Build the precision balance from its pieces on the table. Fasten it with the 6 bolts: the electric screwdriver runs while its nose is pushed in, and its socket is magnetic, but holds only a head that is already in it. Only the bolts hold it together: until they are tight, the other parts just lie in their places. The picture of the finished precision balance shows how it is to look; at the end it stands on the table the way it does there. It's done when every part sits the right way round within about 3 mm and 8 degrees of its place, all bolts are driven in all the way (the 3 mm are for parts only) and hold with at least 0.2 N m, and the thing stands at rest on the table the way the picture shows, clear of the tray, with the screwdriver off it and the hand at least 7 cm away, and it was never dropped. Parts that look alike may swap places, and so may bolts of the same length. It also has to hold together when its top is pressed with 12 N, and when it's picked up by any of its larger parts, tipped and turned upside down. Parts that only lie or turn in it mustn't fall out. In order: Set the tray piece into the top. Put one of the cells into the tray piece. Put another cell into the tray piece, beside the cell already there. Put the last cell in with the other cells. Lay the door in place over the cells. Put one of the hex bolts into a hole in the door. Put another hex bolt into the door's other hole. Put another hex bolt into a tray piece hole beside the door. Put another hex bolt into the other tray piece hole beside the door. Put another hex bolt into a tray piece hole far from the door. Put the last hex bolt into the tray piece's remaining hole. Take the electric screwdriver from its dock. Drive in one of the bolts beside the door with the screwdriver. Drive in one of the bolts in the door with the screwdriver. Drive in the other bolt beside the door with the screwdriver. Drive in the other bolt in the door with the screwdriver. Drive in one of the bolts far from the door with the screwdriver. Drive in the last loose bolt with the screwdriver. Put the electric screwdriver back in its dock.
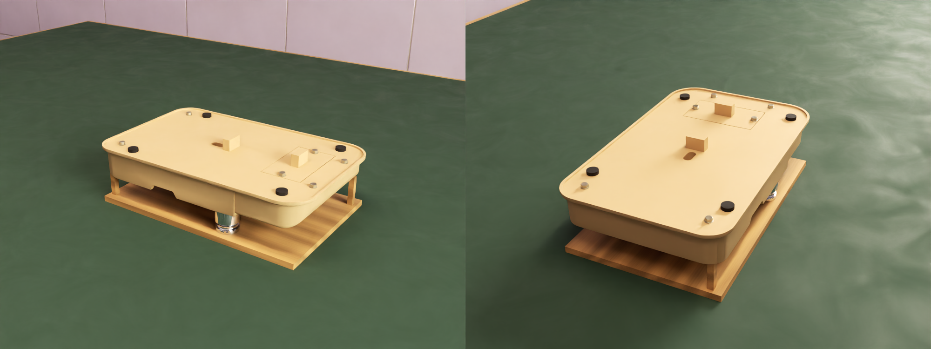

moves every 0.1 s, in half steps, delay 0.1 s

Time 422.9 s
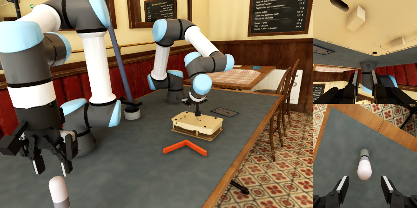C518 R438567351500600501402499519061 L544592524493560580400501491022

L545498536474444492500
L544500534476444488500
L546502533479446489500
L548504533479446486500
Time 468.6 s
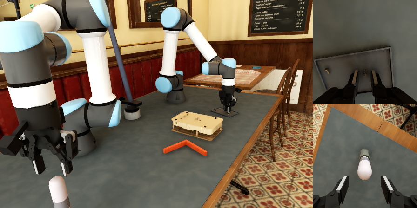C518 R438567351499600501402499519061 L602616557501600500543500410021

L488486494
hold
hold
L500500500
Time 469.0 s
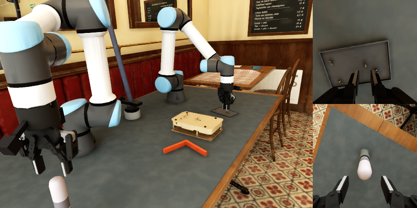C518 R438567351499600501402499519061 L600612556501600500542500409022

hold
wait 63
L500502500500500500488
L500506500
L500512500498502501500
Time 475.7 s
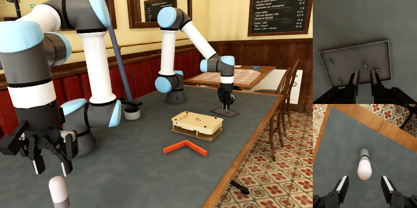C518 R438567351499600501402499519061 L600613556501600500543500409010

L500518500
L500520500
L502518499
L500516500
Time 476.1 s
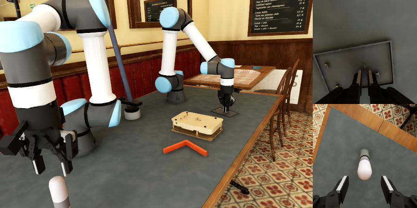C518 R438567351499600501402499519061 L600616556500600500542500409010

L500510500
L500504500500500500490
hold
hold
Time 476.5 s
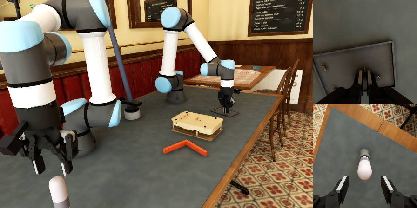C518 R438567351499600501402499519061 L600618556500600500542500409006

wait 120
L500500500
L500490500
L499478498500502500500
L491462495498508504500
L479452489497518510500
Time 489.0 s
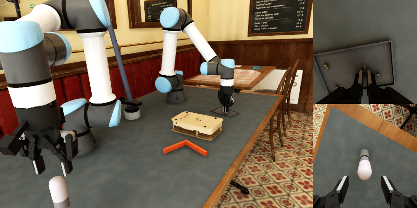C518 R438567351499600501402499519061 L599616556500600500541500409006

L460452478495534516500
L446456469496548524500
L435458465496554528500
L431460463499556528500
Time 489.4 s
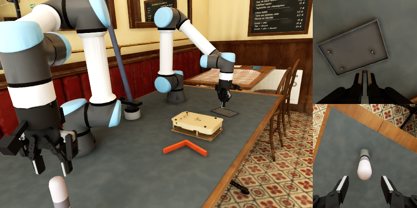C518 R438567351499600501402499519061 L592606552489599498519500402006

L435462465502556529500
L433462466503558530500
L433464466508558529500
L436468466512556529500
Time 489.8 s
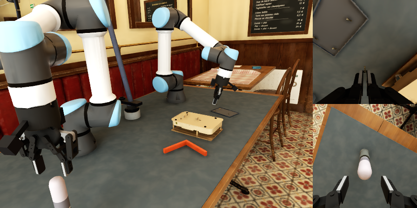C518 R438567351499600501402499519061 L577597544470595508475500403006

L434472467514556527500
L436476469515556526500
L436480469518558524500
L437486468522558521500
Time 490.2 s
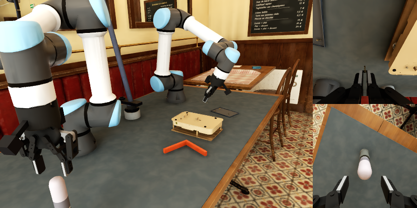C518 R438567351499600501402499519061 L563591537461587531438501422006

L438492469523556517500
L437496468525556516500
L437500468527556512500
L437504468529558511500
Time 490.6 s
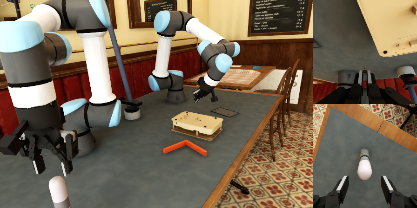C518 R438567351499600501402499519061 L549588530470575559411501455006

L437508468529558508500
L439510466529558505500
L442512467530556500500
L442514467529556495500
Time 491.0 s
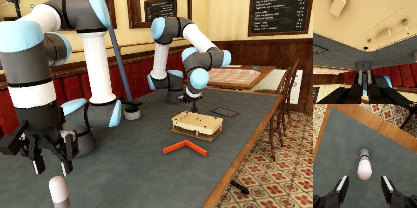C518 R438567351499600501402499519061 L536589523498559581400500497006

L440514465528558494500
L446514466527554492500
L458524475519542493500
L471534485514528495500
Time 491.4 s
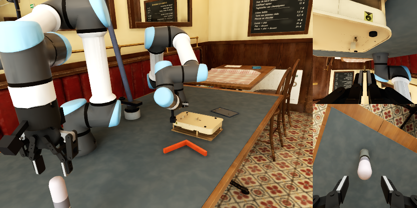C518 R438567351499600501402499519061 L524591515534542584407501537006

L487532493
R500500500 L496524498502504499500
L500512500
hold
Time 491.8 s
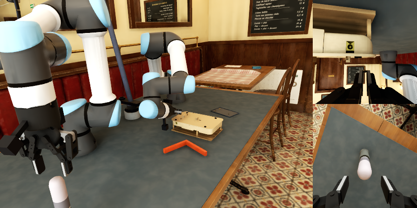C518 R438567351499600501402499519061 L520597513546535582413500549006

hold
hold
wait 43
L500502500
L499504498
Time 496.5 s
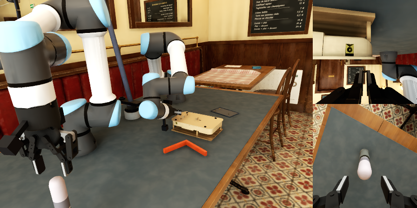C518 R438567351499600501402499519061 L520598513546536581413500549006

L497508500
L497510500
L499510498
L499510498
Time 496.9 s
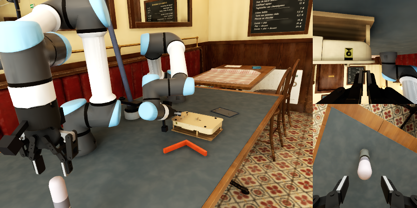C518 R438567351499600501402499519061 L519599513546536581413500549006

L499508498
L500506500
L500504500
hold
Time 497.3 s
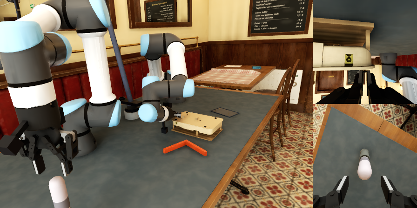C518 R438567351499600501402499519061 L519601513546536581413500549006

L500502500
L500502500501500502500
L499504498504500499500
L499504498506500495500
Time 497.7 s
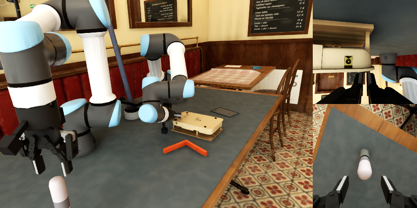C518 R438567351499600501402499519061 L519602513546536582413500549006

L499504498508500494500
L500502497509500495500
L500502497509500495500
hold
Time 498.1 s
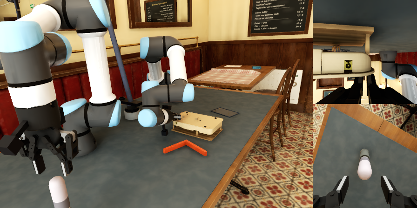C518 R438567351499600501402499519061 L519602513547529583413500549006

hold
L500500500
hold
hold
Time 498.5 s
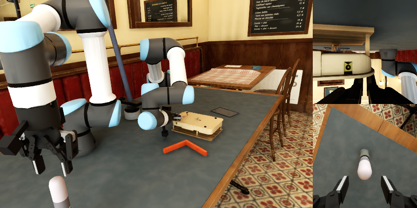C518 R438567351499600501402499519061 L519603513547527584413500549006

hold
hold
hold
hold
